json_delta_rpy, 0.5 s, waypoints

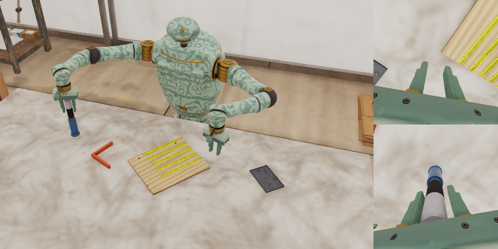R 640 -393 160, 1 0 -100, 59 -81 0, 42. L 541 371 125, 0 -1 -100, -17 -99 1, 30. Base. Camera 1696 838 1240, -70 -37 -61, -47 88 0

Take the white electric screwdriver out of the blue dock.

{"right": {"position": {"x": -0.3, "y": 1.1, "z": -0.3}, "grip": 0.06}, "left": {"position": {"x": -0.1, "y": 0.0, "z": 0.0}, "rotation": {"roll": 0.0, "pitch": 0.0, "yaw": -0.1}}}
